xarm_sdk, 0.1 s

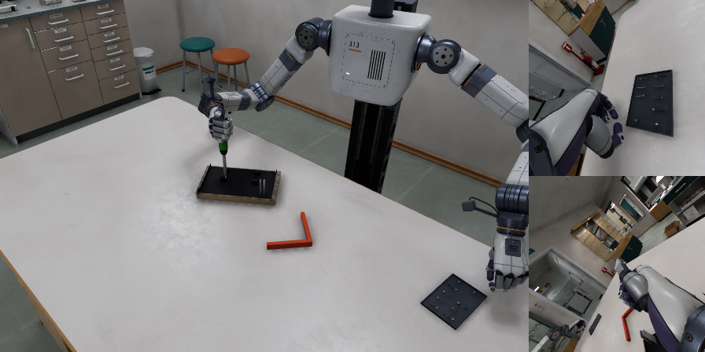R 518 -248 256, 3 100 -1, 100 -3 3, 0, tips 54 100 78, 22 37 69, 5 34 72, -11 38 76, -29 47 79. L 553 522 46, 0 0 -100, -95 -31 0, 1, tips 18 -35 106, 18 -59 108, 6 -44 74, -10 -40 66, -21 -39 60. Base. Camera 1403 373 856, -69 -41 -59, -51 86 0
right.set_servo_cartesian([518.4, -247.8, 255.5, 110.6, -88.4, 157.6])
right.set_gripper_position(0)
right.move_thumb(54.1, 100.4, 77.8)
right.move_index(21.6, 36.5, 68.9)
right.move_middle(5.5, 34.3, 71.7)
right.move_ring(-11.4, 37.9, 76.4)
right.move_little(-28.7, 47.4, 78.7)
left.set_servo_cartesian([553.4, 521.9, 46.2, -179.8, -0.2, -72.1])
left.set_gripper_position(8)
left.move_thumb(17.7, -35.4, 106.3)
left.move_index(18.5, -58.8, 107.6)
left.move_middle(6.1, -43.7, 74.0)
left.move_ring(-9.7, -40.1, 66.3)
left.move_little(-20.9, -38.9, 59.7)
base.move(0.0, 0.0, 0.0)

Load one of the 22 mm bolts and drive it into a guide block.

right.set_servo_cartesian([519.4, -249.6, 256.5, 120.1, -88.3, 148.1])
right.move_index(21.6, 37.8, 66.3)
right.move_middle(5.6, 35.9, 68.1)
right.move_ring(-11.5, 39.2, 73.1)
right.move_little(-28.3, 47.9, 77.7)
left.set_servo_cartesian([553.1, 522.2, 46.3, -179.8, -0.2, -72.1])
left.set_gripper_position(5)
left.move_thumb(17.5, -35.7, 106.6)
left.move_index(18.4, -58.8, 107.5)
left.move_middle(6.0, -43.8, 73.7)
left.move_ring(-9.7, -40.2, 66.5)
left.move_little(-20.7, -38.9, 59.7)
base.move(-0.1, -0.2, 0.0)
